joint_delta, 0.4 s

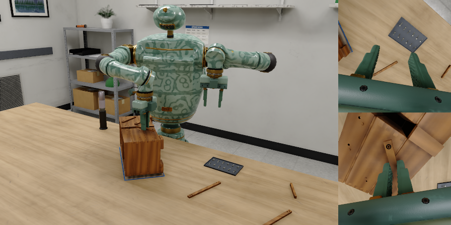R joints 97 7 -93 66 -123 105 137, 562 -21 186, 0 0 -100, -93 36 0, 10. L joints 102 54 -82 112 138 -122 -81, 456 250 273, 0 -1 -100, 1 100 -1, 50. Torso joints 301. Base. Camera 1657 259 626, -94 -15 -32, -17 99 2

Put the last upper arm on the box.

R488498498498495489505490 L500500500499501500500500 B500500500
